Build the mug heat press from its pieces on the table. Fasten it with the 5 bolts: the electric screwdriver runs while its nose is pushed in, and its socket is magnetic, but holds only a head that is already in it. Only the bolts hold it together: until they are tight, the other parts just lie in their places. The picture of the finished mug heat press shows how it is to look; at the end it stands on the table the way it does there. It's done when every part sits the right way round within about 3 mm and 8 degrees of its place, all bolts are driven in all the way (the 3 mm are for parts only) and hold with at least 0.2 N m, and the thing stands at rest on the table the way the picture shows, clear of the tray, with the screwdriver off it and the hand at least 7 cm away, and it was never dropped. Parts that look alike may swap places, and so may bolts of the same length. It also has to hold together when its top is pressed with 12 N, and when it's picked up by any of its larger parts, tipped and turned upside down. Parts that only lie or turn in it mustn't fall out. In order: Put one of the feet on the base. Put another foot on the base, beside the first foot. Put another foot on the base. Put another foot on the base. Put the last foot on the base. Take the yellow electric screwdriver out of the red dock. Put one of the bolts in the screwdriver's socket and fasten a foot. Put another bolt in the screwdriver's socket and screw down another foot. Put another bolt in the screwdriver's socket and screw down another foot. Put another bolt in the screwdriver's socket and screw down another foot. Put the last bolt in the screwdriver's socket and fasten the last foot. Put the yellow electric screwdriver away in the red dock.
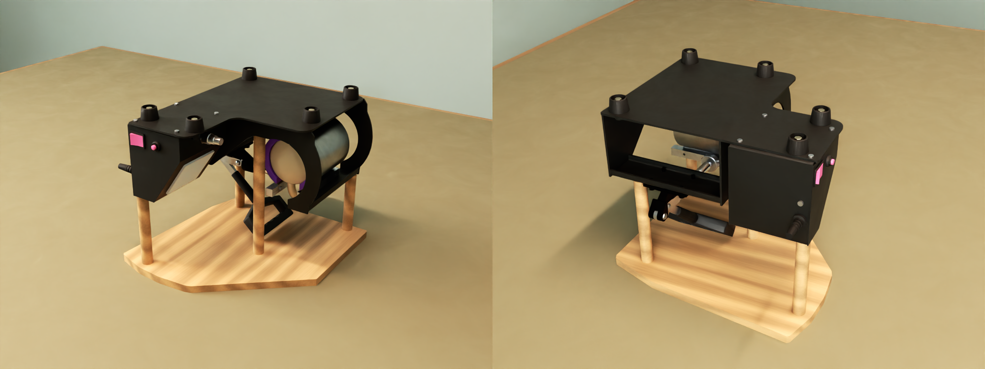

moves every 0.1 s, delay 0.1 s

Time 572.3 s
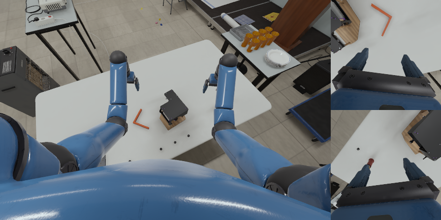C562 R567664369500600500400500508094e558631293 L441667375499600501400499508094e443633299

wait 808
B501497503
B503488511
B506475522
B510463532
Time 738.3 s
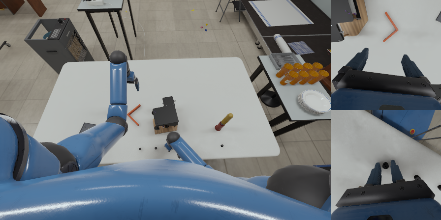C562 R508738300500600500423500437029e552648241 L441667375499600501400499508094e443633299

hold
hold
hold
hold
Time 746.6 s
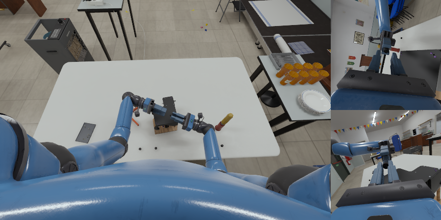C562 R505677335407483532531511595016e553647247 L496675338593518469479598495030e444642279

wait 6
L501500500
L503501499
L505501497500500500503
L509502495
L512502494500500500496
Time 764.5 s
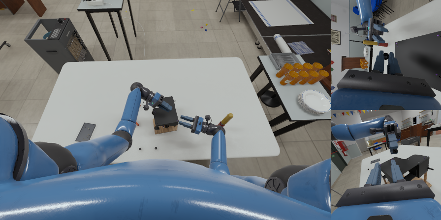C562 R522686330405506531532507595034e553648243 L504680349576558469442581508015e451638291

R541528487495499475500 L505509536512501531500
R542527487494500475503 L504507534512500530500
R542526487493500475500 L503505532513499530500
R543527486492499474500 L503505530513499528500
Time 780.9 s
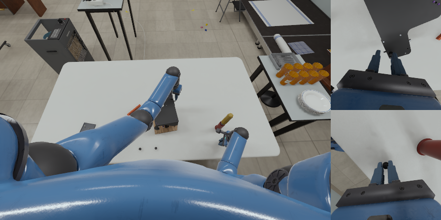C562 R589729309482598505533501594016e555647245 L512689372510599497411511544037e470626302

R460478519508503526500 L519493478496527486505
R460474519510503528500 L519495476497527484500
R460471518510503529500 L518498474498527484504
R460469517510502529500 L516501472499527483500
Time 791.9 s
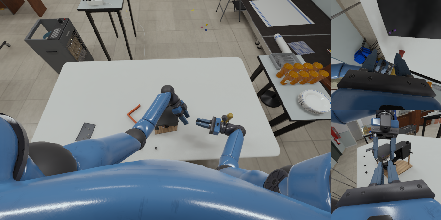C562 R545689330407516532533505594016e559647251 L530693330552575459531529591050e463639284

R495499503501498496500 L486513463509510505494
R490498507502495492500 L479517463510508506500
R485498511503491487500 L473520466510506508500
R479497517503487481500 L468522472511503510500
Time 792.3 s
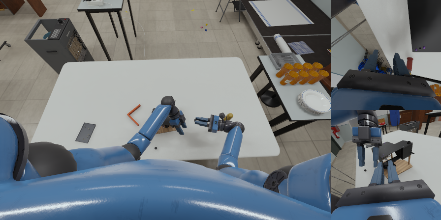C562 R541689334407526525525498597016e559647253 L521700314540585465539519590044e456645268

R474497523504483477500 L465524478511500512496
R471497527505481474500 L462525481510498512500
R470496529505480474500 L459524484510498512500
R469496529505480474500 L457524486511497513500
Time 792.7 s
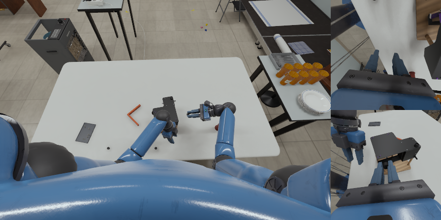C562 R528687345419558503494487599016e558644265 L505711305523595480535510593040e446648252

R469497529505481473500 L455525488511497513500
R470497529505482474500 L457525489510498512500
R470497529506483474500 L463523490509498510500
R469498529507484474500 L471521492507498508500
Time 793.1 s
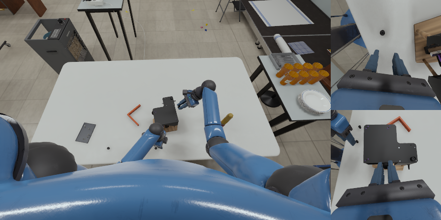C562 R515686357449586490462488592016e549637283 L487721300507600496530502595040e438647240

R467499530507485474500 L479517494505499506500
R467500530507486476500 L487513497503500504500
R469500528508488478500 L494508499
R474501522508490482500 L498504499
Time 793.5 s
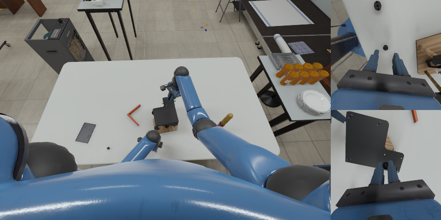C562 R500686370486599493440497580016e534625298 L481727299500600501530499595040e436646236

R481501515507492487500
R488502509505495492500
R495503505502498496500 L501500500
R499503502501499499500 L501500500
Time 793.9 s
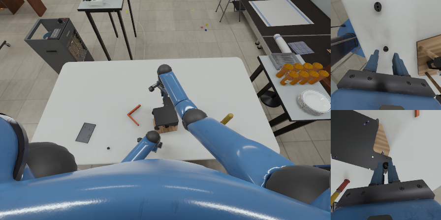C562 R494687375500600500433501574016e526618302 L481728299500600501530499595040e436646237

hold
hold
hold
hold
hold
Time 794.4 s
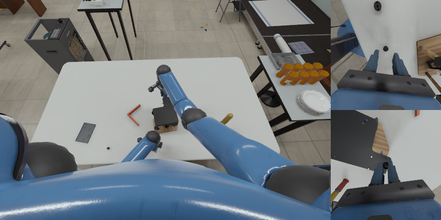C562 R494688375500600500433500574016e525619302 L481728298500600501530499596040e435646237

hold
hold
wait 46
R500501500
R499503499
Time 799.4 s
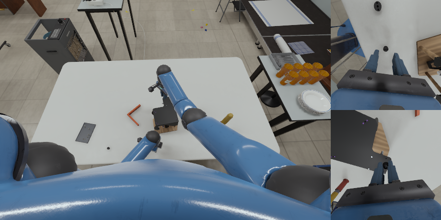C562 R494688375500600500433500574016e525619302 L481728298500600501530499596040e435646237

R499506499
R498509499
R498511499 L500501500500500500503
R499511499 L500504500
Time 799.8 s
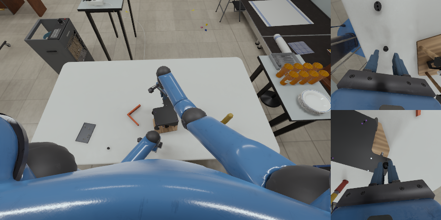C562 R493691375500600500433500574016e525618303 L481728298500600501530499596040e435646237

R499510500 L499508500500500500493
R499508501 L499513499
R499506501 L499515499501500500486
R500505500 L499515499
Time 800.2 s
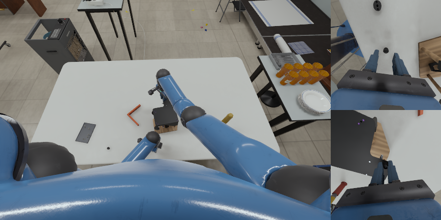C562 R493695375500600500433500574016e524616304 L480732298500600501530499595029e436646237

R500503500 L500513499
R500502500 L500509500
R500502500 L500506500
L500504500
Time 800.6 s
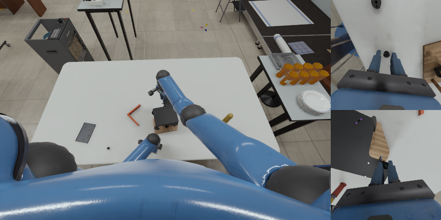C562 R493697375500600500433500574016e524615305 L480737298500600501530499595029e437647239

L500501500500500500503
hold
hold
L500500500500500500471
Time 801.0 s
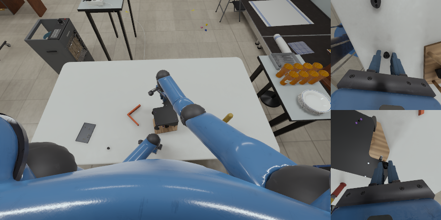C562 R493697375500600500433500574016e524615305 L480738298500600501530499595031e437647239

hold
hold
hold
hold
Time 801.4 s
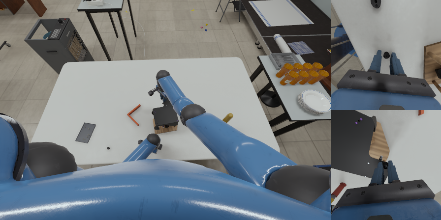C562 R493697375500600500433500574016e524615305 L480738298500600501530499595017e437647239

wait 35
R500501500500500500514
R500501500500500500512
hold
hold
hold
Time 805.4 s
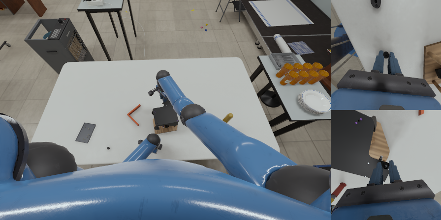C562 R493697375500600500433500574028e524615305 L480738298500600501530499595017e437647239

R500500500
R500498500 L500499500
R500495499 L500495500
R499492497499501502500 L500491499499498500500
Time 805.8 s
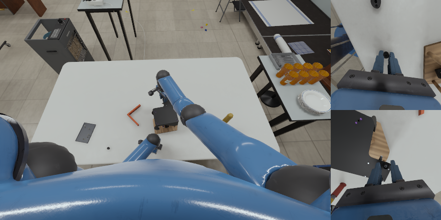C562 R493696375500600500433500574028e524616304 L480737298500600501530499595017e437647238

R497488492496501504500 L500488498497495498500
R495485486493501508504 L499486496495491496500
R492483480489502514500 L498485494492486494500
R489486473486503519500 L498486492488481492500
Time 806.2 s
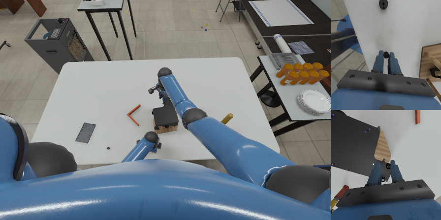C562 R490690369487599490435499576028e528620301 L480731296507600494516505599017e437646236

R485489466483503523500 L497489491485476491500
R484493460481504526505 L497492492483474490500
R484494458481505528500 L498492495481473489500
R484494458482505529497 L499490498480473489500
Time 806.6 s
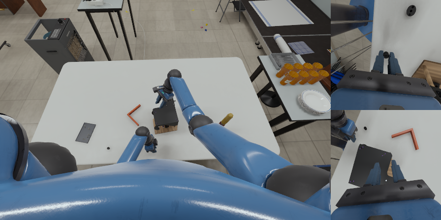C562 R484686353452582468440496580033e535627296 L478727293528593476481530594017e441646235

R485494460483505528500 L500488501480474489500
R487494464485506525500 L500486503479476488500
R489495469487505521500 L500484506479477488500
R492497476490504517500 L500483508479478488500
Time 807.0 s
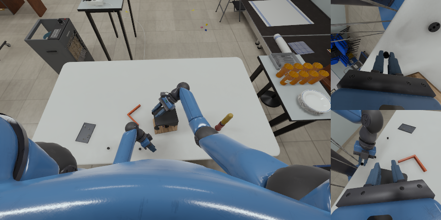C562 R478684337425550457448494585030e541635287 L478721294556576466458561567017e445647241

R495498485493503511500 L499482510479478487500
R497498492496502506500 L499480511478479486500
R498499496 L499479512478480485500
L499479514479480485500
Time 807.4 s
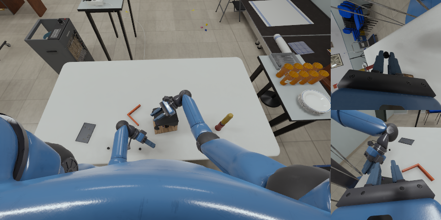C562 R477683332418539457451495587030e542637283 L478713299581549467458587528017e445648249

L499479515479480485500
L498479516479481484500
L496479517479481483500
L495480518479482483500
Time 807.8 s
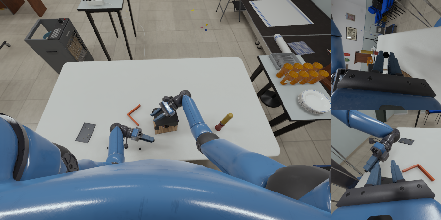C562 R477683332418539457451495587030e542637283 L477704306597518484479597488017e443647255

L495480519479482482500
L494481520479482481500
L493482522479483481500
L492482523479484480500
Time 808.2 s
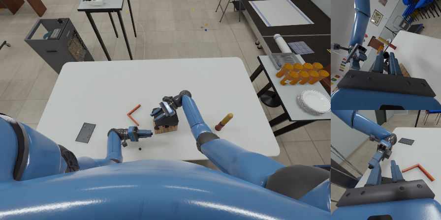C562 R477684332418539457451495587030e542637283 L474695315599489510514589456017e441647258

L492484523480484480500
L493487522482486481500
L494489518485488483500
L494492514488491487500
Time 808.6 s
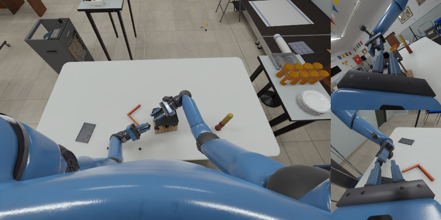C562 R477684332418539457451495587030e542637283 L470689325587467536548565442017e441647258

L496496509492494491500
L498498506495497495500
hold
hold
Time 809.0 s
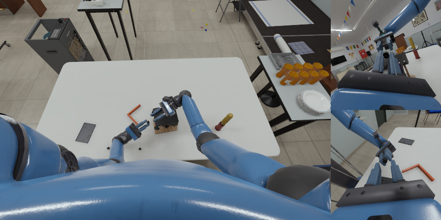C562 R477684332418539457451495587030e542637283 L469688328582463544557555439017e441647257

hold
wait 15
R498501498
R495503496500500500503
R493504494
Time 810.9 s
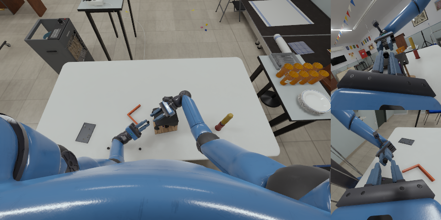C562 R476684331418539457451495587030e542637283 L469688328582463543557556440017e441647257

R491505493500500500497
R490506494
R490505494500500500493
R492503495
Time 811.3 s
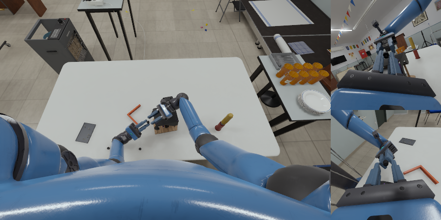C562 R472686329419539457451495587028e541637282 L469688328582463543557556440017e441647257

R494503497
R496502498
R498501498
R499500499
